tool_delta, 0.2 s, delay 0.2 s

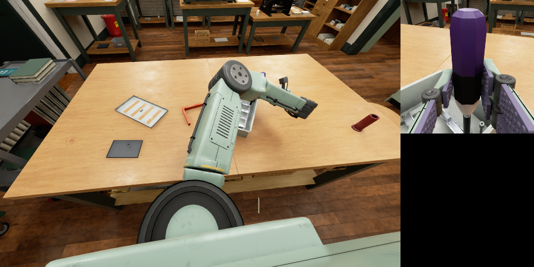R 308 421 613, -41 21 89, 91 0 42, 30. Base. Head -8 54. Camera 1333, 0 81 59, 100 0 0

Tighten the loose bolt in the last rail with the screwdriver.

R528470528492500501470 B500500500
